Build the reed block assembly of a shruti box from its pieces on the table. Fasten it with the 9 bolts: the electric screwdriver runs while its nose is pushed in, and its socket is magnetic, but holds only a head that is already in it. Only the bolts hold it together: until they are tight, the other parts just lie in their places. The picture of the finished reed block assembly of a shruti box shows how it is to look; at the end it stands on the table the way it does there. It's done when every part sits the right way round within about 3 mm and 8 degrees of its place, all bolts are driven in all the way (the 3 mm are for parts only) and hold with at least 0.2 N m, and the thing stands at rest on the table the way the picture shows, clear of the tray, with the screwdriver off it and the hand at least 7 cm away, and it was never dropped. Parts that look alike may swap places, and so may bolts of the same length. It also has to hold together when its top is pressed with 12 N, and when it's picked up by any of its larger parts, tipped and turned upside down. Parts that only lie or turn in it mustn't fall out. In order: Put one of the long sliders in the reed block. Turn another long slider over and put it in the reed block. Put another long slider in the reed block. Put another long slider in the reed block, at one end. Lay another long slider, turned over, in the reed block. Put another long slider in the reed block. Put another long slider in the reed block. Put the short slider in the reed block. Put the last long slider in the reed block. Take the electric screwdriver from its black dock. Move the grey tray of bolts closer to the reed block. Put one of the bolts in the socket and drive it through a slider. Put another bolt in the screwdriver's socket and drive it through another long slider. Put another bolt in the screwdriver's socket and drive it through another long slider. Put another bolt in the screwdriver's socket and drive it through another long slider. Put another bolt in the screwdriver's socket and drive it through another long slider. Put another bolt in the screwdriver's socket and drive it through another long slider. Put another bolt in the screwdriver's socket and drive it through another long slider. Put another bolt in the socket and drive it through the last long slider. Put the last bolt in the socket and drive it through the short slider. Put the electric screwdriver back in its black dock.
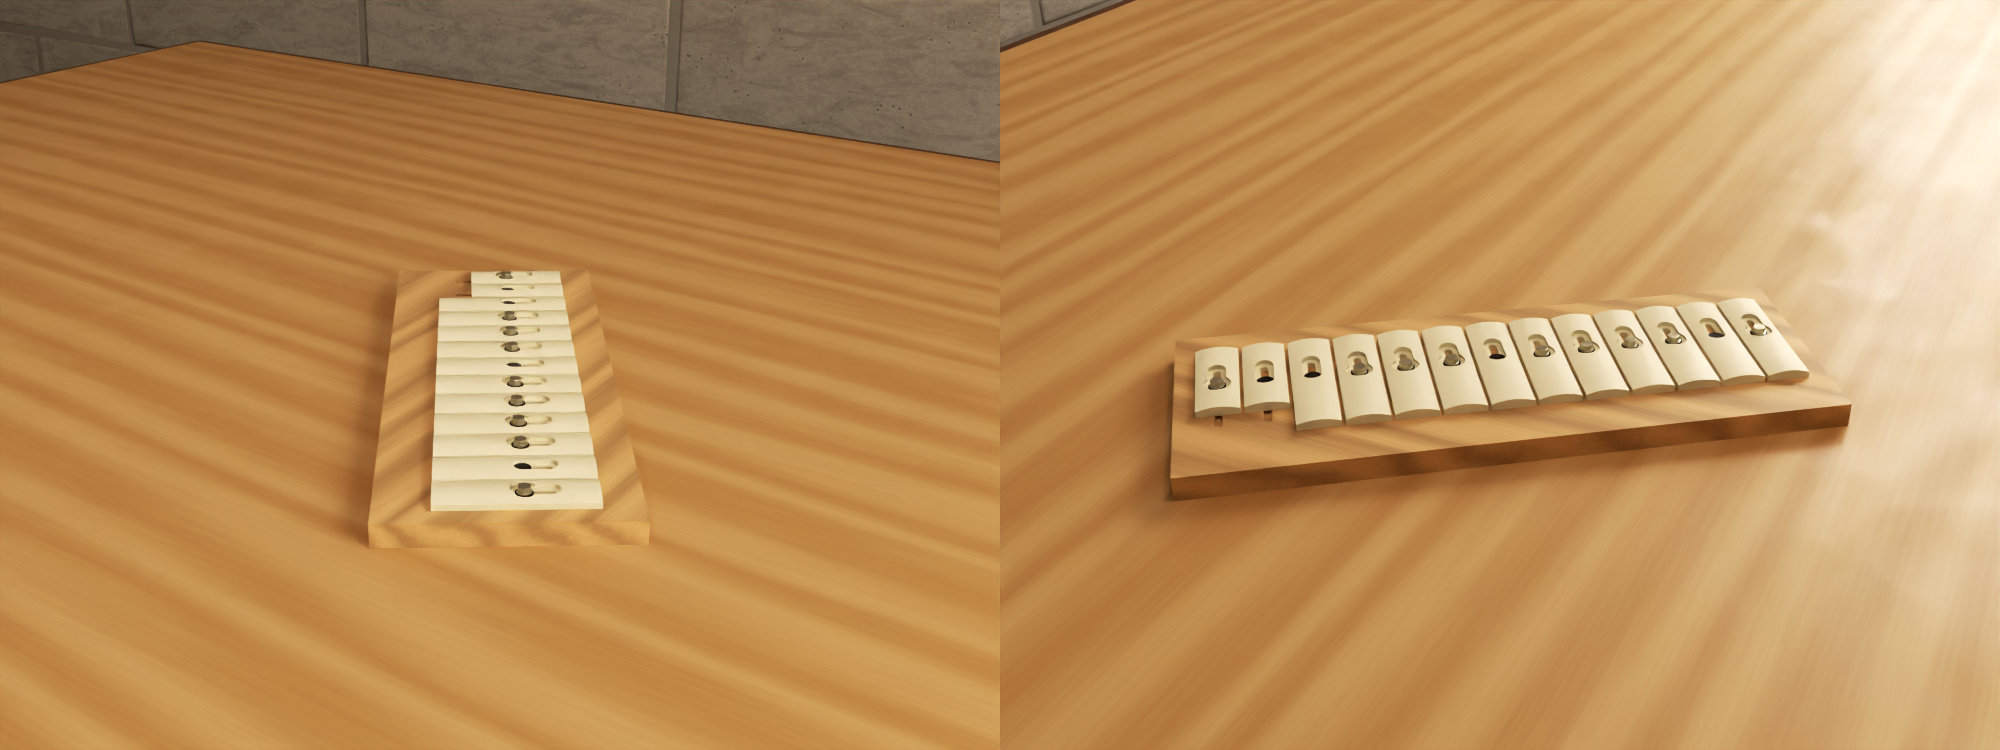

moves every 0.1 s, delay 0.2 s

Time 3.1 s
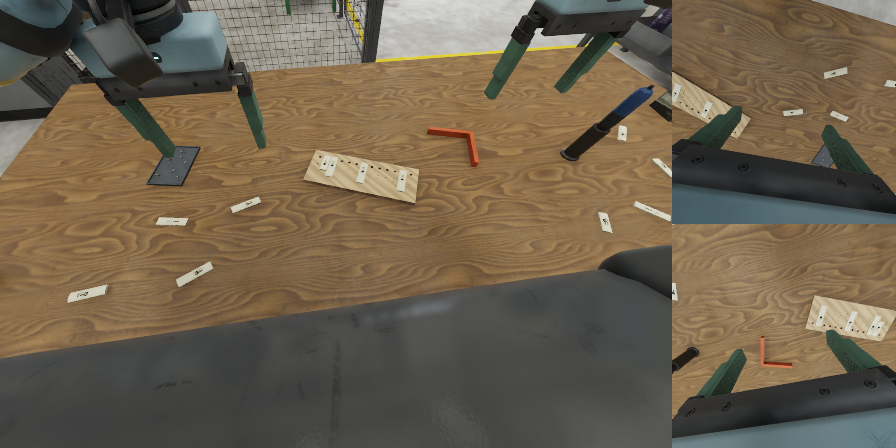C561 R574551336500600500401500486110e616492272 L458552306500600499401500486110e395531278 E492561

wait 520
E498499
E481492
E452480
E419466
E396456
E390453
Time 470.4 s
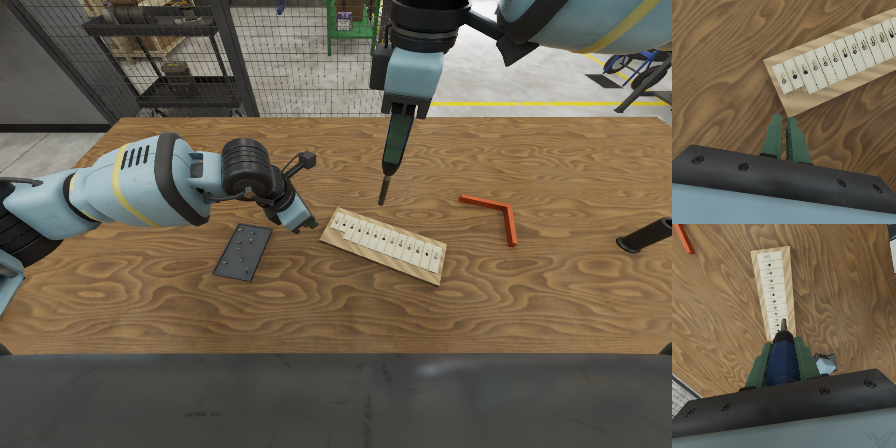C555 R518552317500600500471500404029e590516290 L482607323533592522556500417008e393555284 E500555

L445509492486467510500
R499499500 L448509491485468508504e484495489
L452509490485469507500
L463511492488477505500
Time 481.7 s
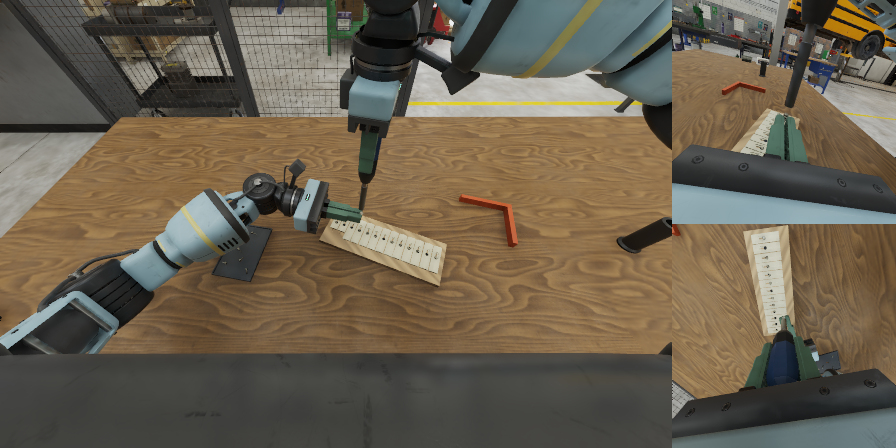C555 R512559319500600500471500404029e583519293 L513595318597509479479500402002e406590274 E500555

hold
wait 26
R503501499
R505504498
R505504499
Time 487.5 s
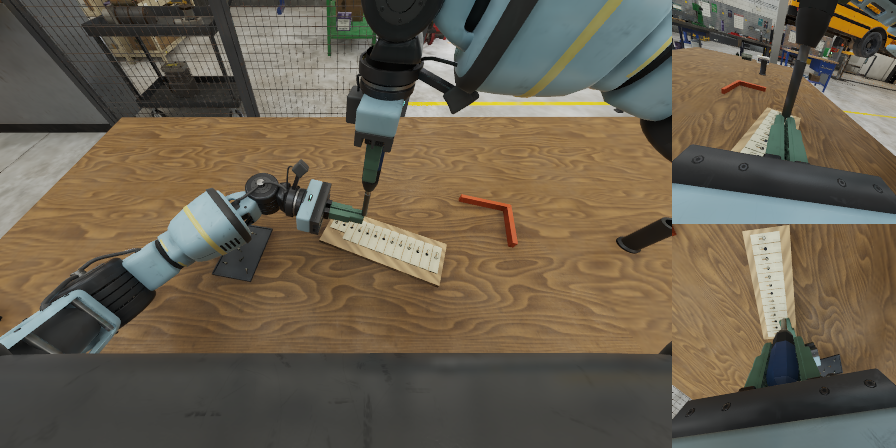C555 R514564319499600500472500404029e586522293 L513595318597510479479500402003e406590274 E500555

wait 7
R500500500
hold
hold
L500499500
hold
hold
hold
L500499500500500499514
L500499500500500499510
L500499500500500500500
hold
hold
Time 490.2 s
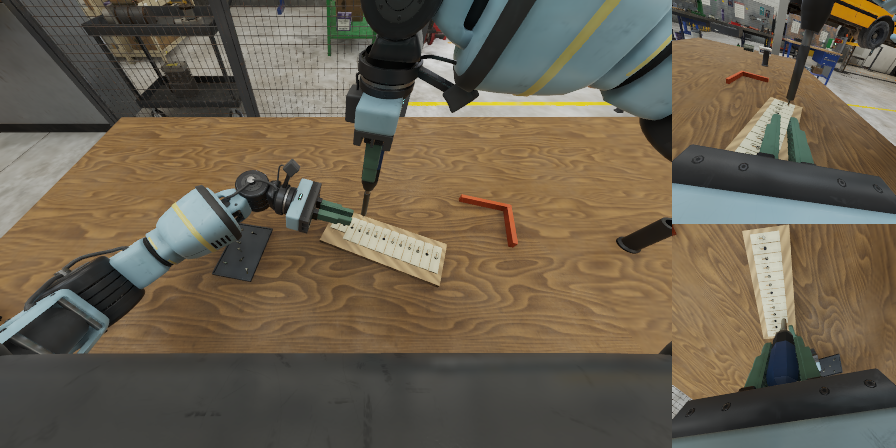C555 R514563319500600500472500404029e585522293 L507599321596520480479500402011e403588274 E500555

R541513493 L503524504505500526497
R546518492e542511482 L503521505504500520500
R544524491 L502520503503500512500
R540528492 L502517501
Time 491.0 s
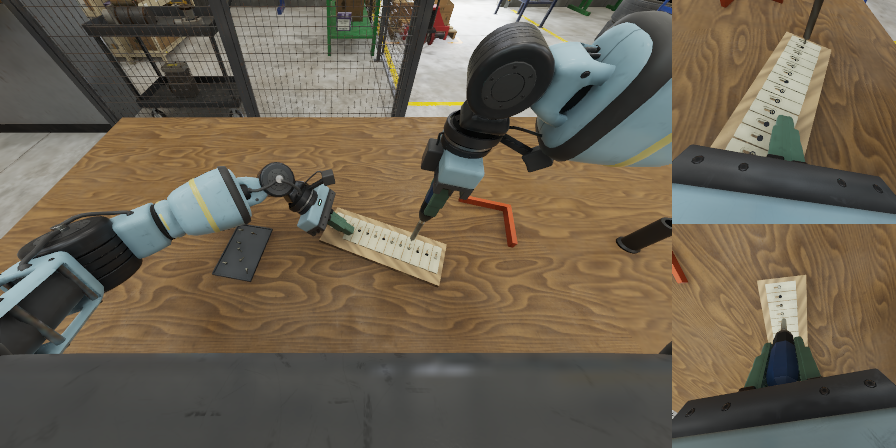C555 R545582313499600500472500404029e615534279 L508617323576563484479500402000e406575284 E500555

R502510501e502501498
R501503500 L500501500
hold
hold
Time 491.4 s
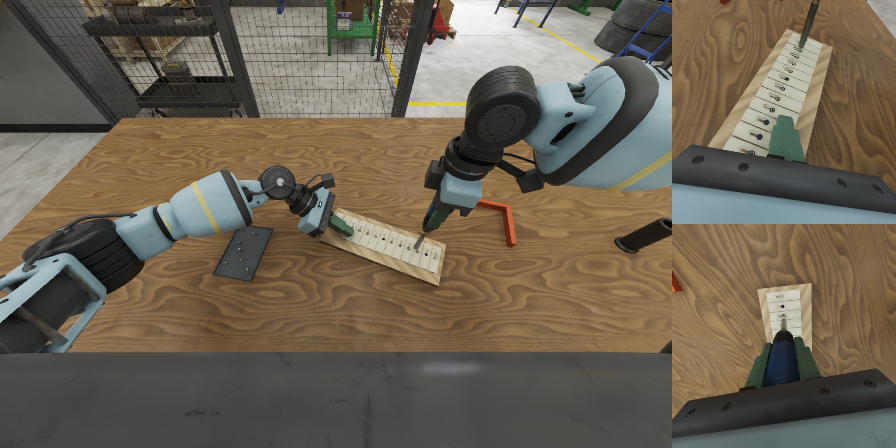C555 R547589313500600501472501404029e616537278 L508619323576563484479501402000e407576284 E500555

hold
hold
hold
hold
hold
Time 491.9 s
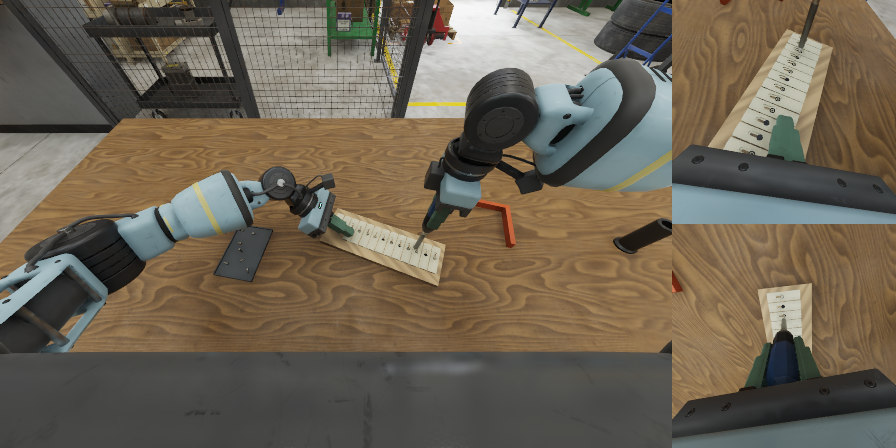C555 R547589313500600500472500404029e616537278 L508619323576563484479500402000e407576284 E500555

hold
hold
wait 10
R501500499
R504501497 L500501500
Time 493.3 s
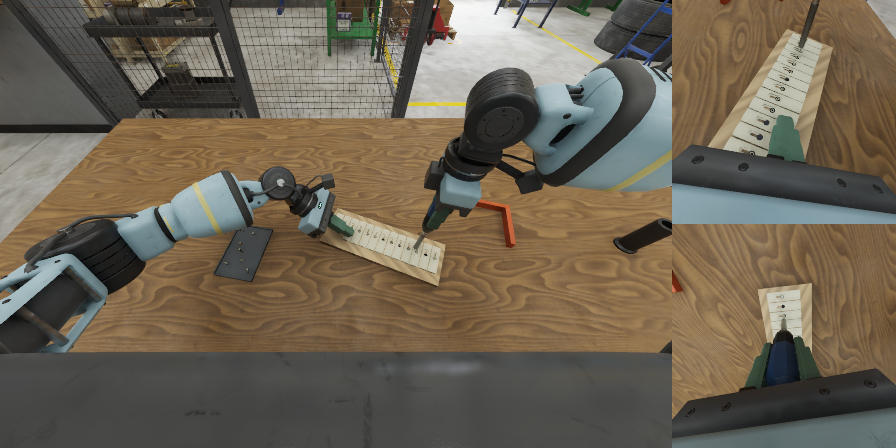C555 R547589313500600500472500404029e616537278 L508619323576563484479500402000e407576284 E500555

R505502496500501500500
hold
R501501499
R500501500
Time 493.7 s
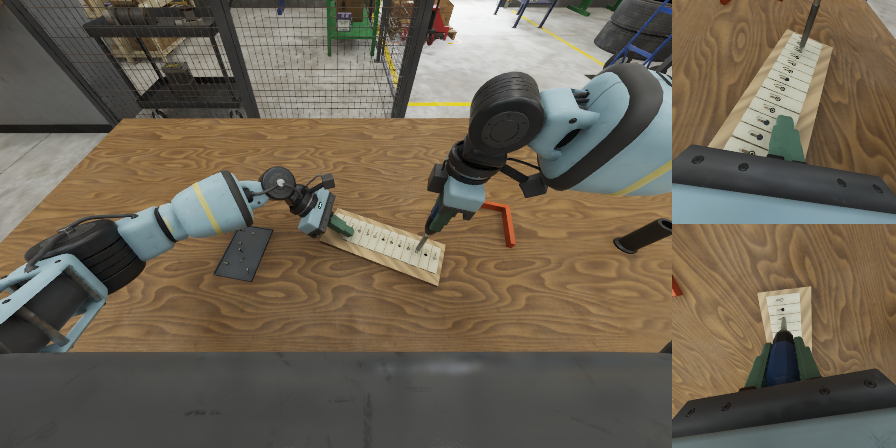C555 R548590312500600501471501404029e617537277 L508619324576563484479500402000e407576284 E500555

R500502500
hold
R500500500
hold
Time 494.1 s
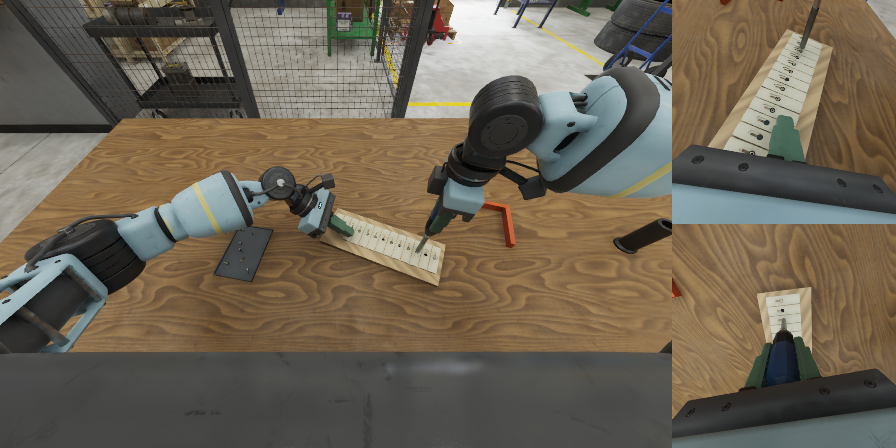C555 R549591312500600500471500404029e617538277 L508619324576563484479500402000e407576284 E500555

hold
hold
hold
hold
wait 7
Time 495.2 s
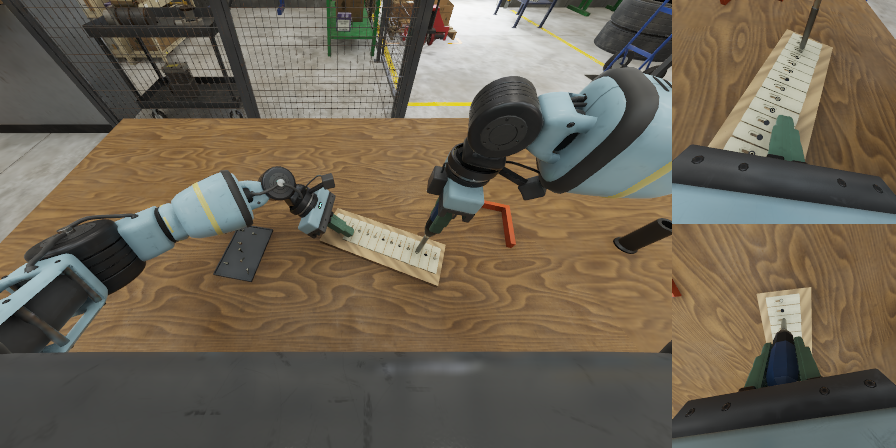C555 R549591312500600500471500404029e617538277 L508619324576563484479500402000e407576284 E500555

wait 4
R500500500
R500501500
hold
R501501501
hold
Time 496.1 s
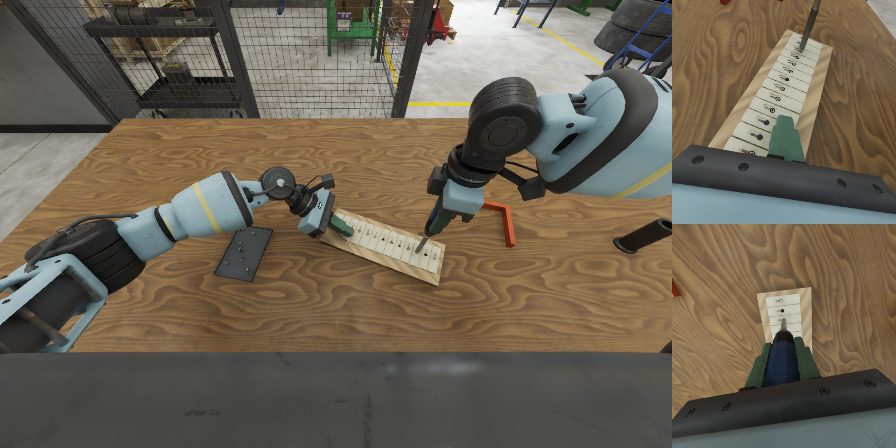C555 R549591312500600500471500404029e617538277 L508619324576563484479500402000e407576284 E500555

hold
R500501500
hold
hold
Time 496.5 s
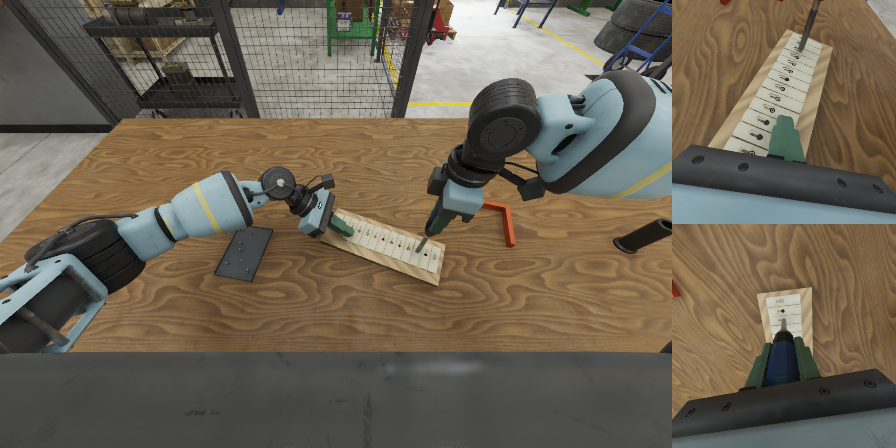C555 R549591312500600500471500404029e618538277 L508619324576563484479500402000e407576284 E500555

hold
hold
hold
hold
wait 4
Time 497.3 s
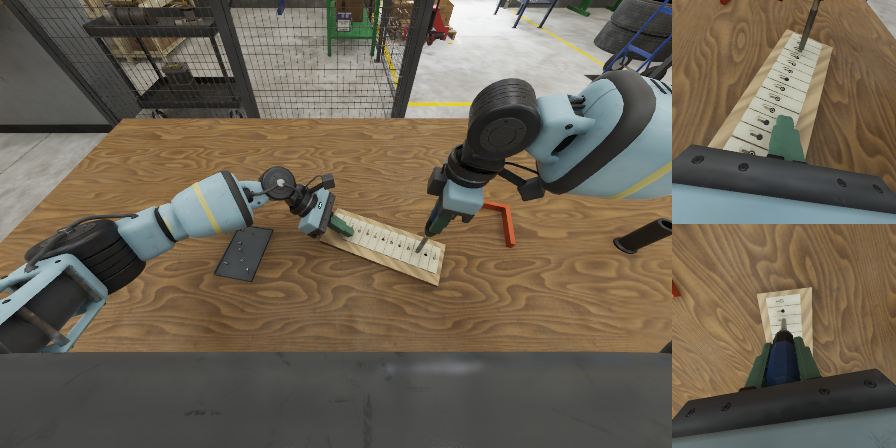C555 R549591312500600500471500404029e618538277 L508619324576563484479500402000e407576284 E500555

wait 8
R500502500
R500503500
R500504500
hold
R500504500
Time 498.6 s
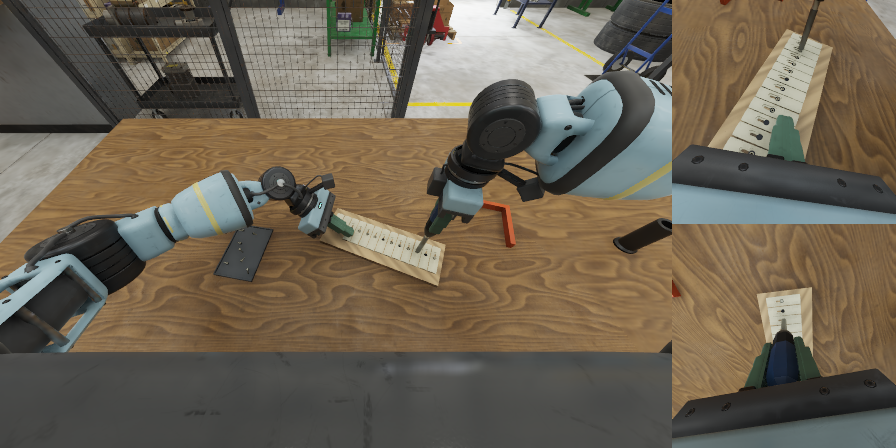C555 R549592312500600501471501404029e618538277 L508619324576563484479500402000e407576284 E500555

hold
R500504500
hold
hold
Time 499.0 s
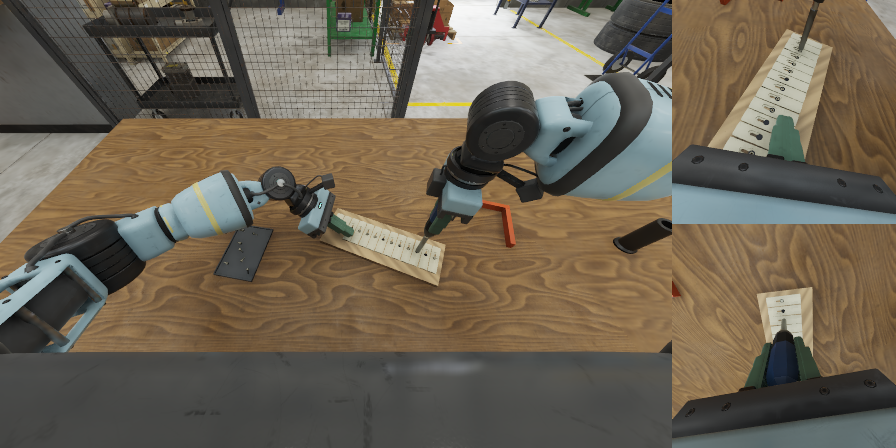C555 R549592312500600501471501404029e618538277 L508619324576563484479500402000e407576284 E500555

hold
hold
hold
Re499524500
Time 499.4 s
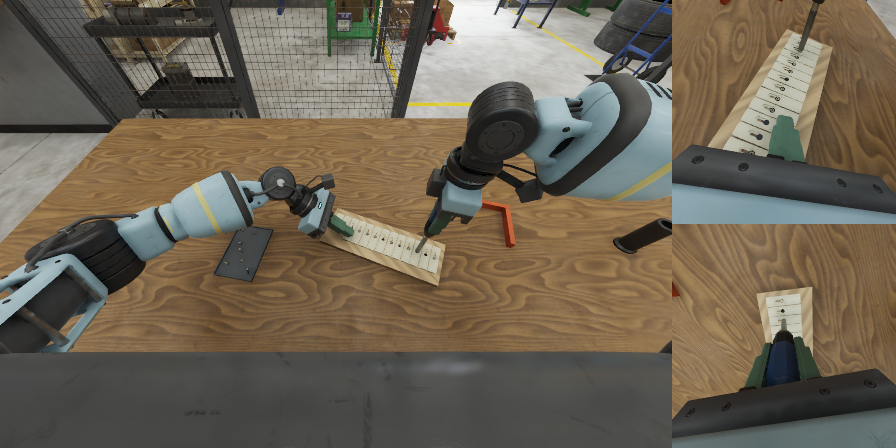C555 R549592312500600501471501404029e618539277 L508619324576563484479500402000e407576284 E500555

R501504500
hold
hold
R500504500
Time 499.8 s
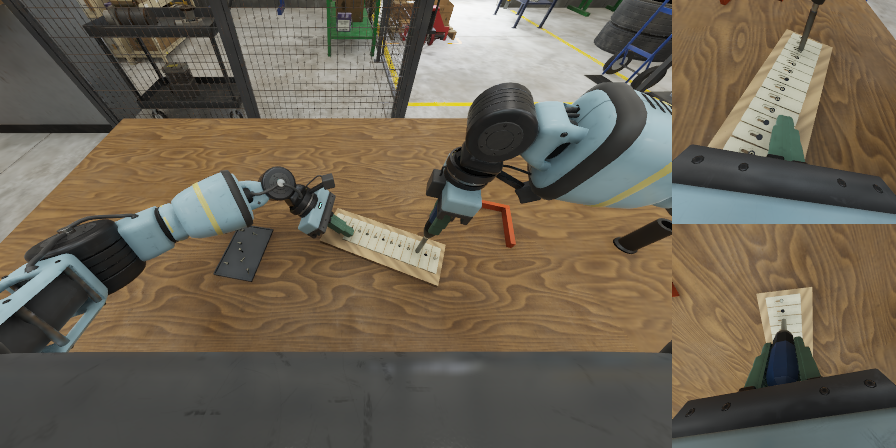C555 R549592312500600501471500404029e617544277 L508619324576563484479500402000e407576284 E500555

hold
R501505500
hold
hold
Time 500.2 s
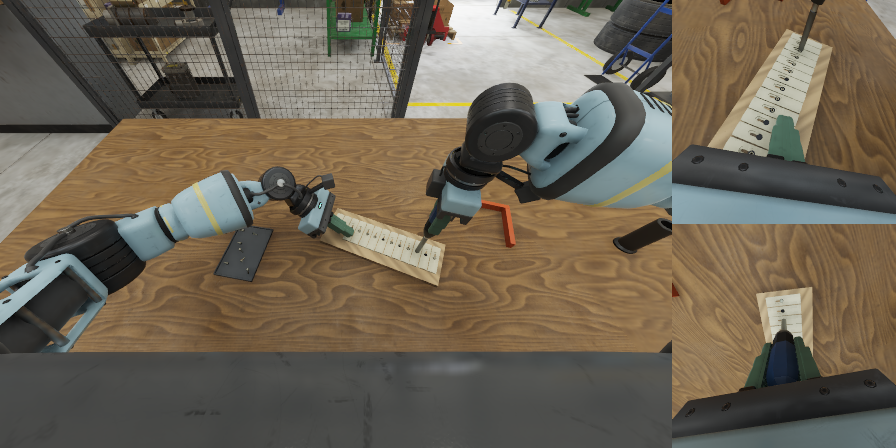C555 R549593312500600501471501404029e617545277 L508620324576563484479500402000e407576284 E500555

hold
R500505500
hold
hold
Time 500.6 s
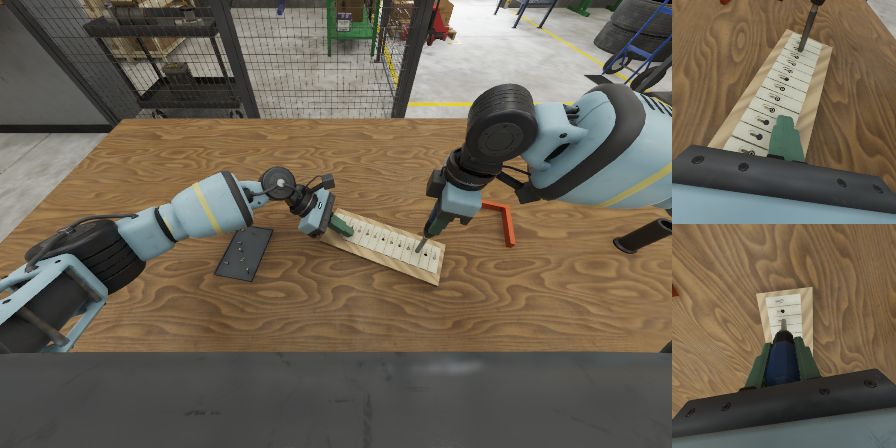C555 R549593312500600501471501404029e617545277 L508620324576563484479500402000e407576284 E500555

hold
R501505500
hold
hold
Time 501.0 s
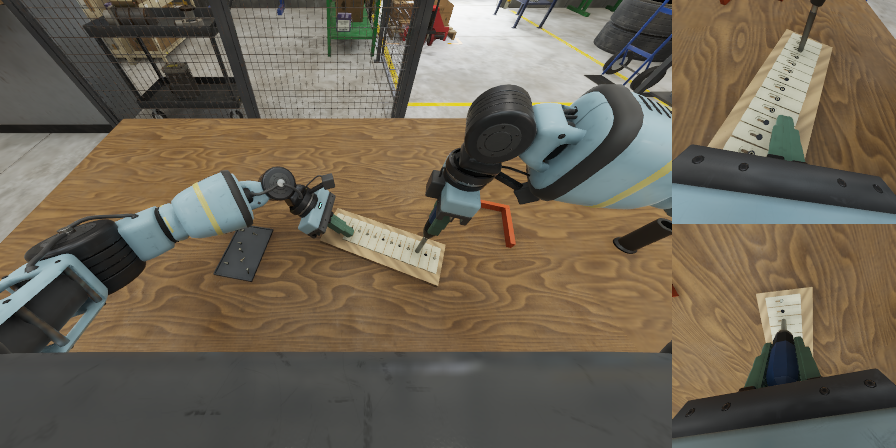C555 R549593312500600501471501404029e617545277 L508620324576563484479500402000e407576284 E500555

hold
hold
hold
R500505500
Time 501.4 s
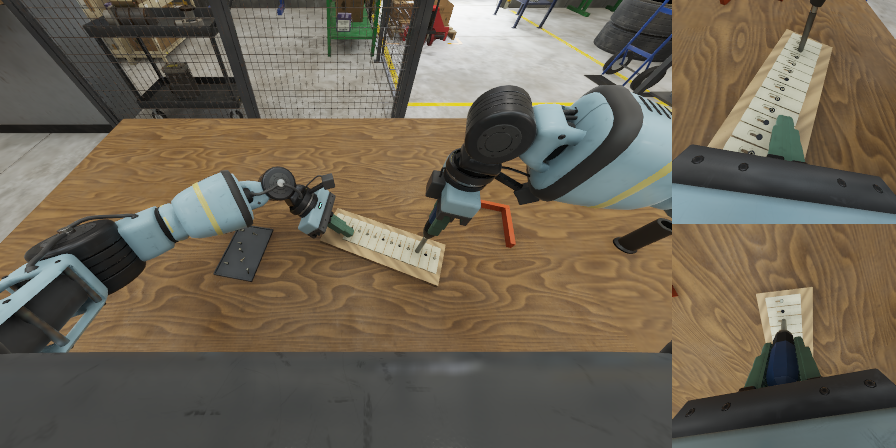C555 R549593312500600501471501404029e617545277 L508619324576563484479500402000e407576284 E500555

hold
hold
hold
R501505500
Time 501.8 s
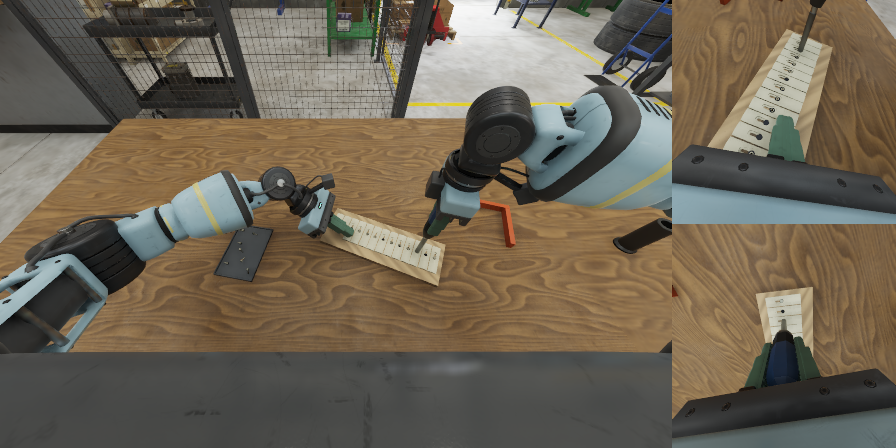C555 R549593312500600501471501404029e617545277 L508620324576563484479500402000e407576284 E500555

hold
hold
hold
hold
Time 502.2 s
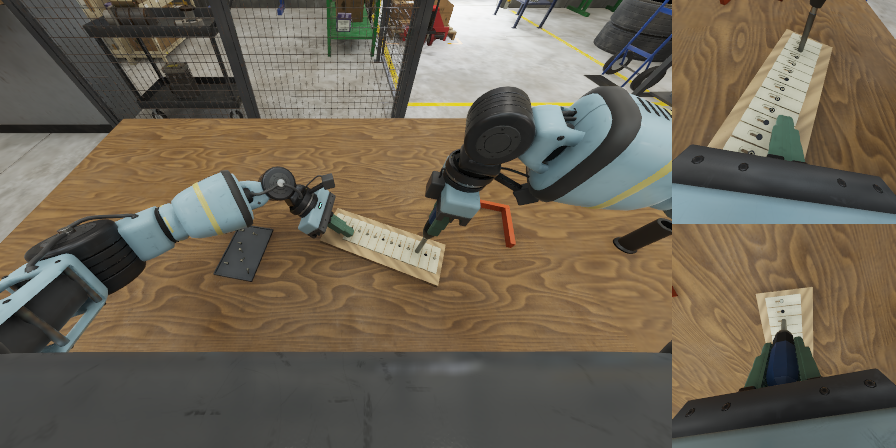C555 R549594312500600501471501404029e617545277 L508620324576563484479500402000e407576284 E500555

hold
hold
hold
hold
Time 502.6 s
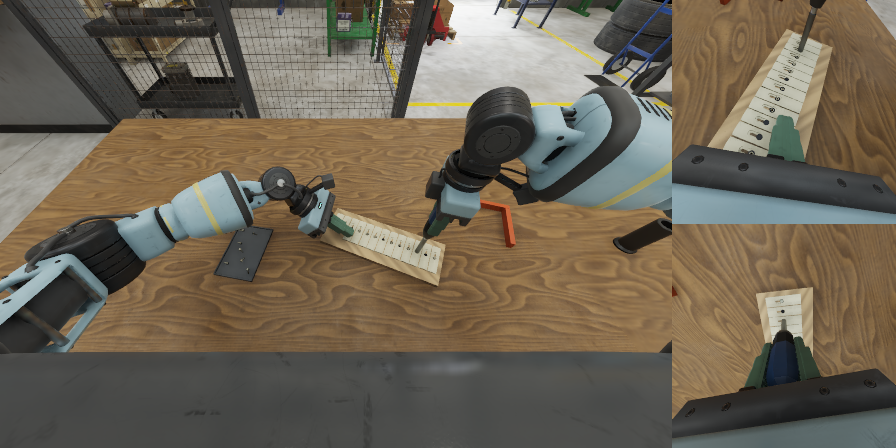C555 R549594312500600501471501404029e617545277 L508619324576563484479500402000e407576284 E500555

hold
hold
hold
hold
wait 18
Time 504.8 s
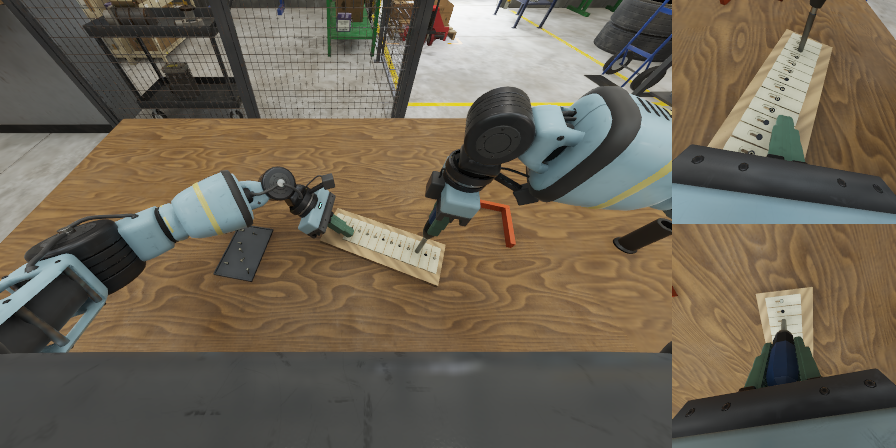C555 R549594312500600501471501404029e617545277 L508619324576563484479500402000e407576284 E500555

hold
hold
hold
hold
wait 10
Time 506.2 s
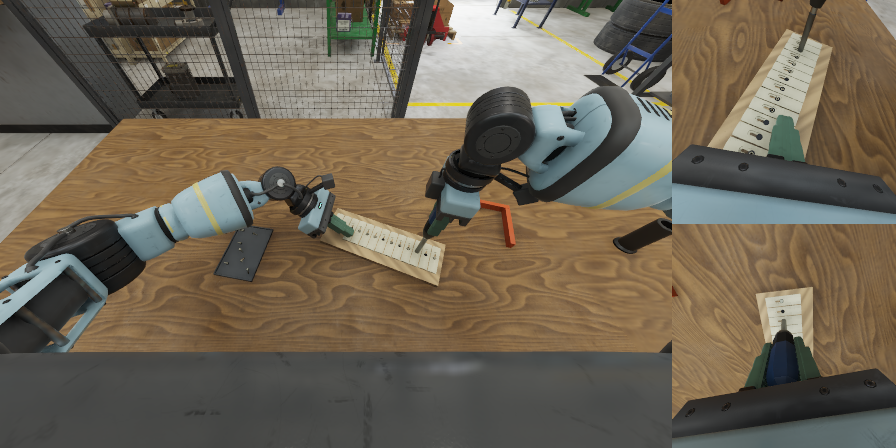C555 R549594312500600501471501404029e617545277 L508619324576563484479500402000e407576284 E500555

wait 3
R501498500
R501486500
R499476500
R496467501
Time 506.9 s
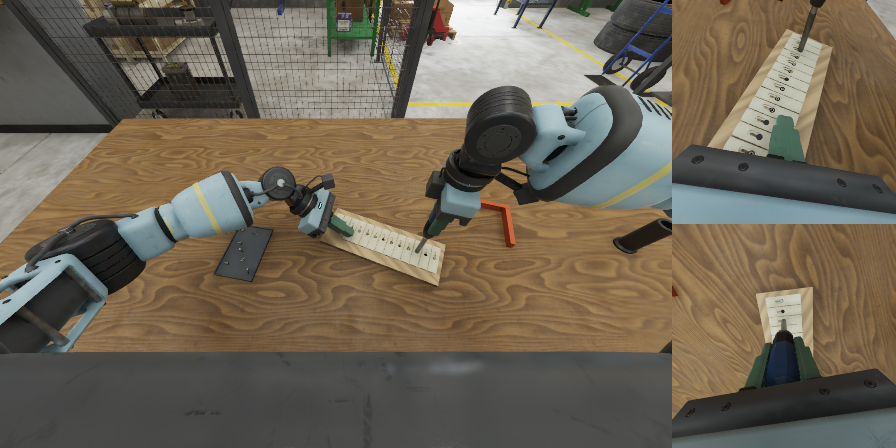C555 R549592312500600501471500404029e617544277 L509619324576563484479500402000e407576284 E500555

R490463502 L499495500499499501500
R484462505e485480512 L496485501497497503500
R477460507 L488481501490490507507
R471459506e475467515 L479487501479481513500
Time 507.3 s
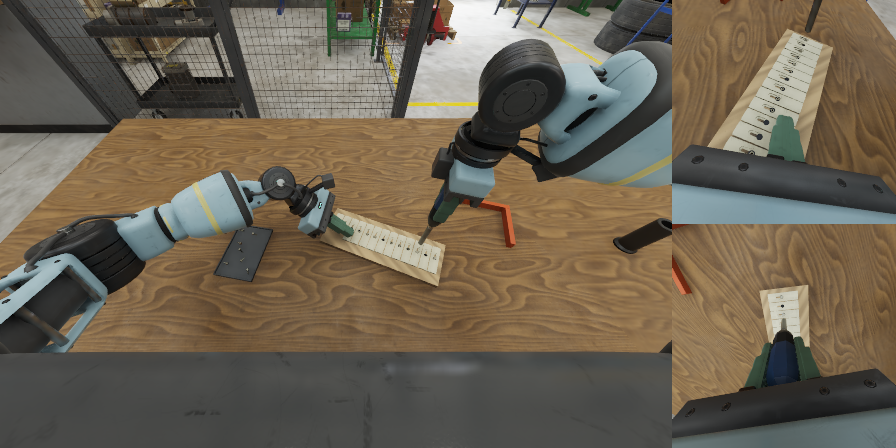C555 R547580312500600500471500404029e615539279 L508619323576563484479499402000e407575284 E500555

R467463506e471464514 L472494500473474517500
R464466507e468464512 L470494501474470519500e485476504
R461474508 L469496502476468520504
R459480508e460482513 L469498500476466520500
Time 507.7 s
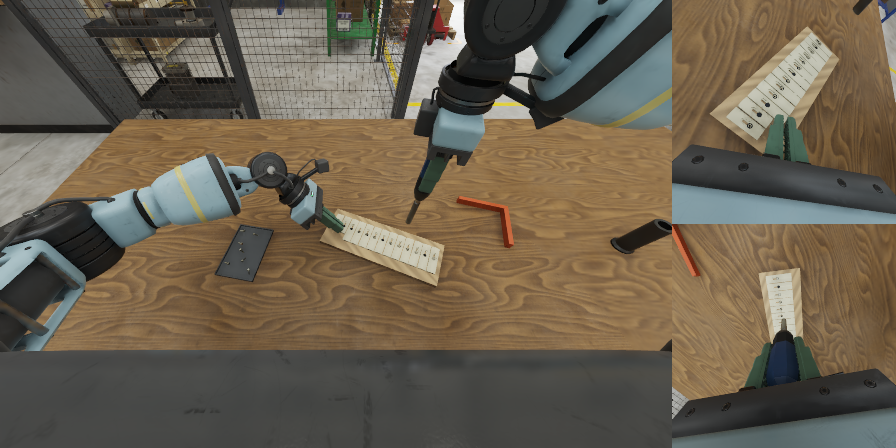C555 R535565316500600500471500404029e604529287 L500615325568572484508471404004e402567286 E500555

R461481507 L471490503480464518500
R468491504 L471496500480463518500
R480495502 L472496500482463517503
R492499501 L471498501483461517500e492478499
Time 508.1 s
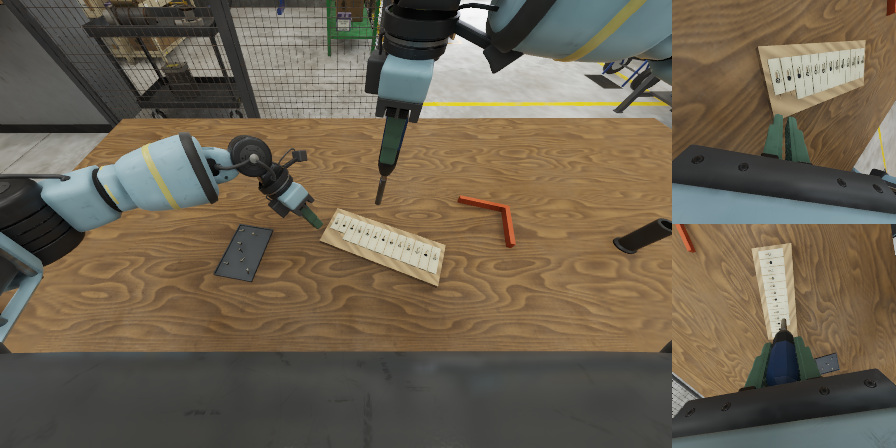C555 R517553319500600500471500404029e587517291 L487611325552585488562453438006e396556286 E500555

L471500501485461517500
L471503500488460517500
R500499500 L472506500492458516500
L470506500494457515500
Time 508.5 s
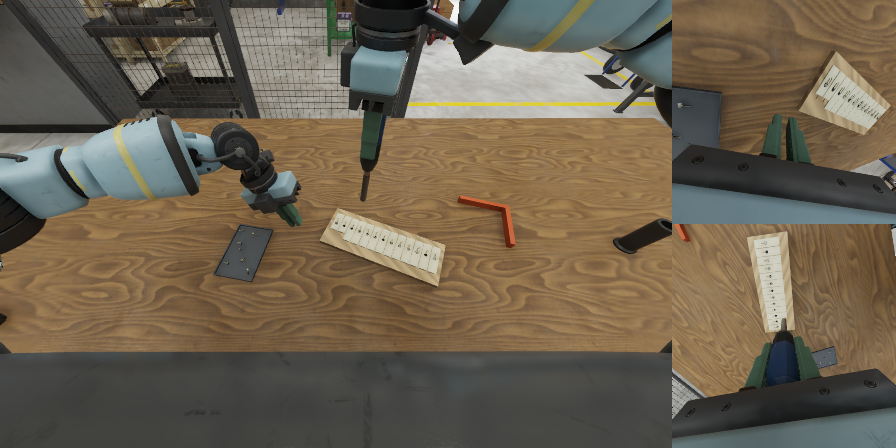C555 R512552319500600500471500404029e582516293 L473610325535593490593465496008e392547286 E500555

L470505500495457513503
L469505500496457513500
L470506500497457513504e495491497
L473506500499456512500
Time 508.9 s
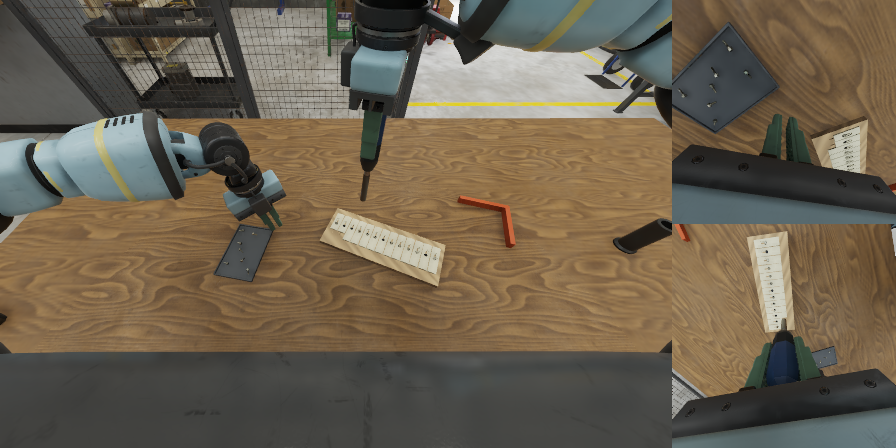C555 R512552319500600500471500404029e582516293 L458613325515599497576490565011e388542283 E500555

L480508501500466509500
L488515501500482505500
L495515501
hold
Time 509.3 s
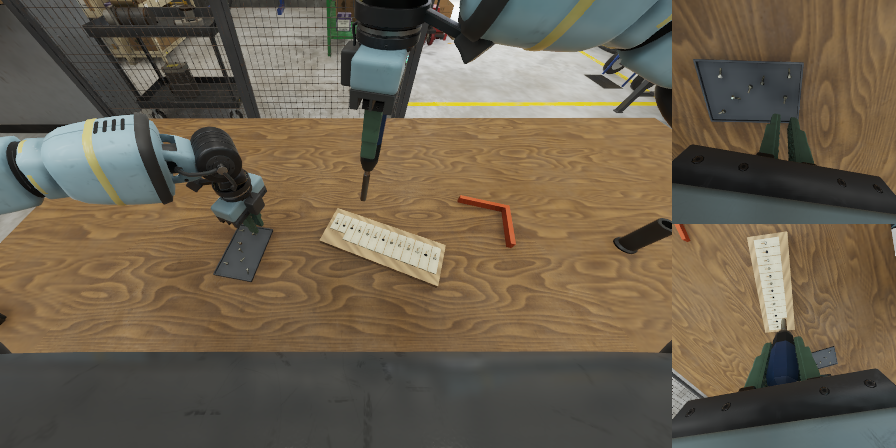C555 R512552319500600500471500404029e582516293 L448616325501600500534500594012e387541282 E500555

L500501500500500500500
hold
hold
hold
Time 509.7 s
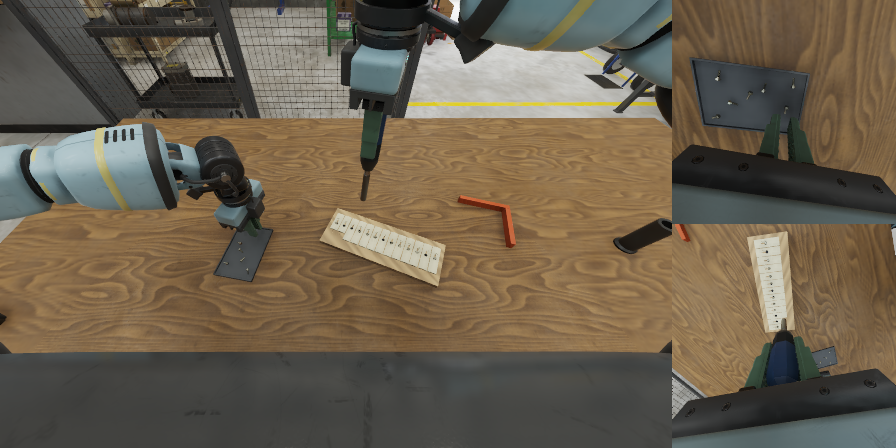C555 R512552319500600500471500404029e582516292 L447619326500600500529500596012e387542282 E500555

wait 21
L500502500500500500497
L500507500500501500506
L499512500
L500512500
L500510499
hold
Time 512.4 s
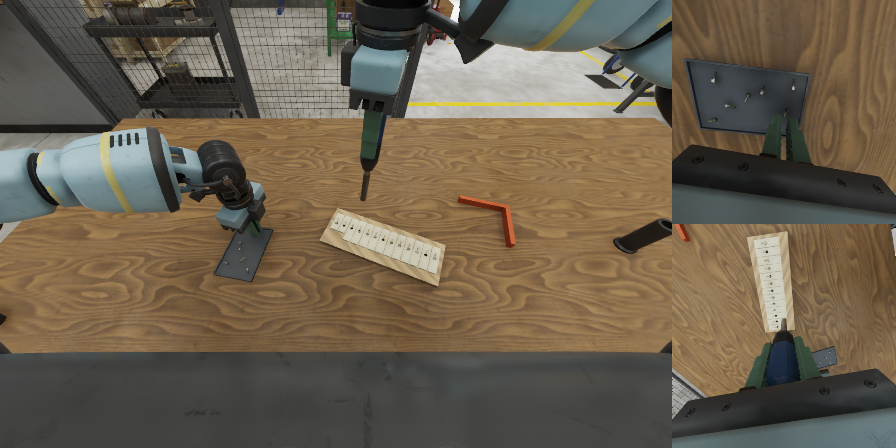C555 R512552319500600500471500404029e582516292 L447622326499600500529500596008e387544283 E500555

L500501500
L500500500500500500503
L500500500500500500503
L500500500500500500496
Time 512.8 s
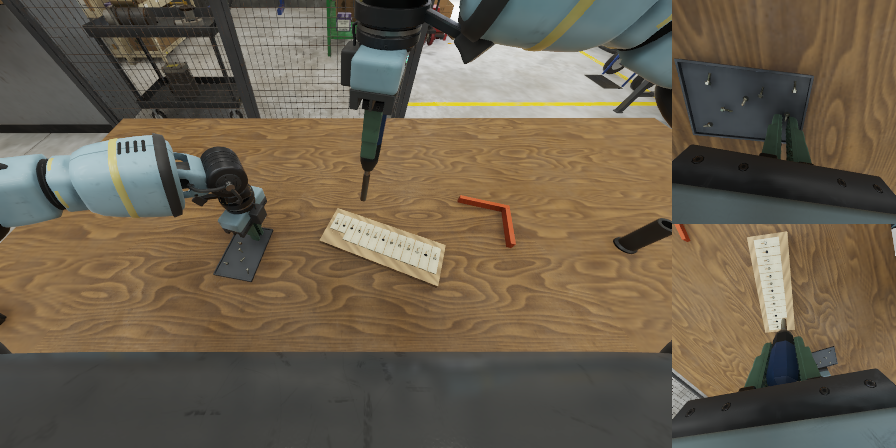C555 R512552319500600500471500404029e582516293 L447625326500600500529500596008e388545283 E500555

hold
hold
hold
hold
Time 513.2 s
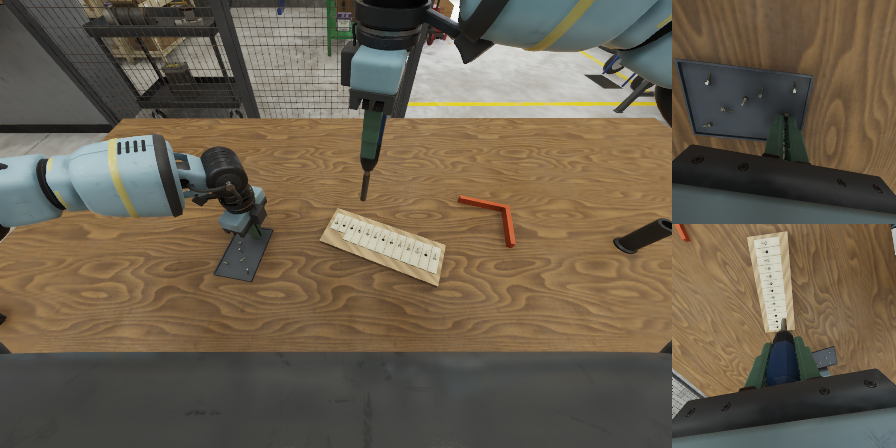C555 R512552319500600500471500404029e582516292 L447625325500600500529500596004e388545283 E500555

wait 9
L499500501
L497500502
L497500502
L498500501
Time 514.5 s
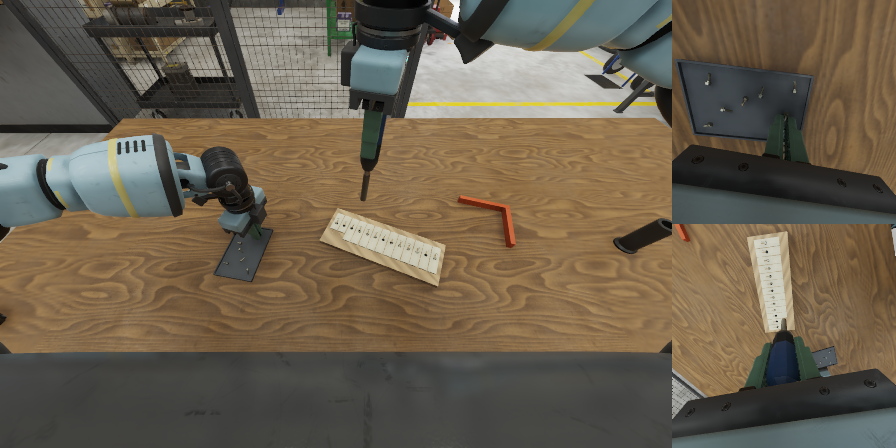C555 R512552319500600500471500404029e582516292 L447625326500600500529500596004e388545283 E500555

hold
L499500500500500500497
hold
L500501501
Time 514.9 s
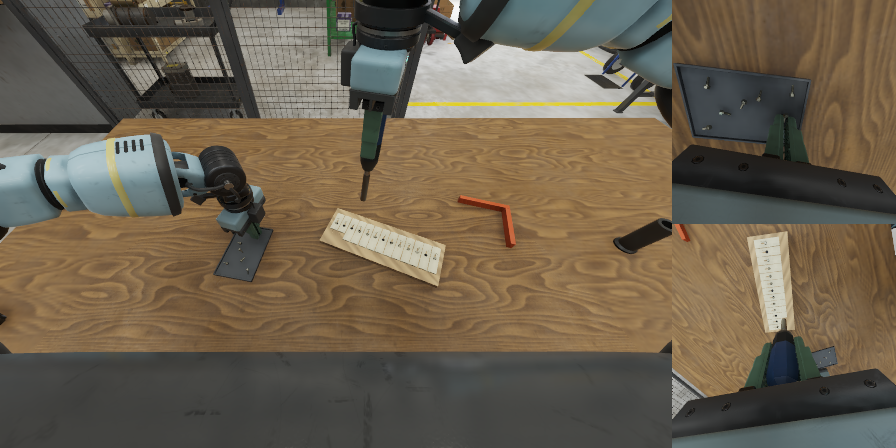C555 R512552319500600500471500404029e582516292 L446625326500600500529500596004e387545282 E500555

hold
hold
L501501499500500500509
hold
